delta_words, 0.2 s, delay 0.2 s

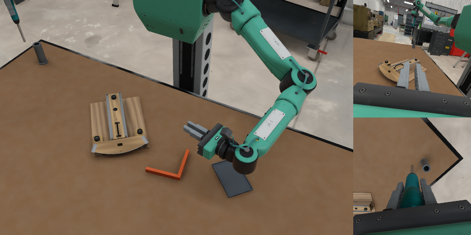R -700 711 1297, 2 100 -3, -39 3 92, 34. L 37 806 716, -78 1 62, 62 -1 78, 12. Base. Camera 1034, 0 73 69, 100 0 0

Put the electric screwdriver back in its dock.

R right 12 down 32 away 56 tipaway 1 cw 1 tipleft 1 close 33 L right 0 tipaway 0 B500500500
